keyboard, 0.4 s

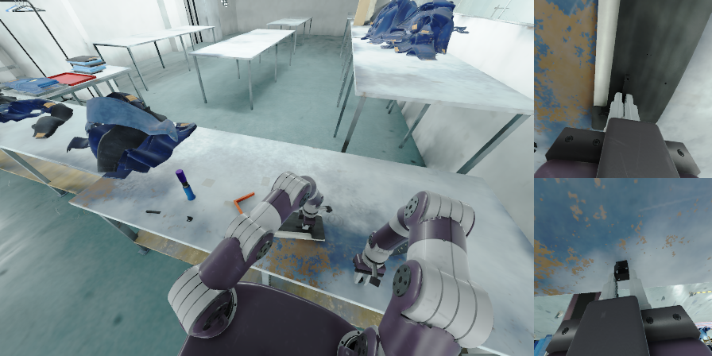R 375 798 211, -5 97 -25, 98 0 -20, 23. L 190 800 454, 0 100 0, 9 0 100, 6. Base. Camera 835, 0 71 70, 100 0 0

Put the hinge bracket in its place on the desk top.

R> r9 w1 x23 L> r10 q1 z15
